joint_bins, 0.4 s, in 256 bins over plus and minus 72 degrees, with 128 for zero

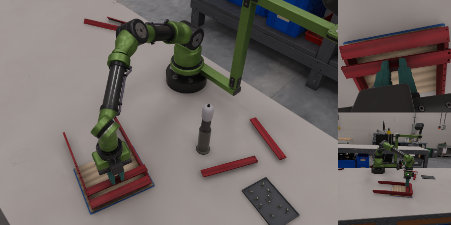R joints -4 58 41 62 -60 85 -58, 508 228 64, 0 1 -100, 97 -25 -1, 17. Camera 744 731 910, -45 -51 -73, -75 67 0

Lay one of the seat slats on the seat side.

128 129 128 127 128 127 128 0
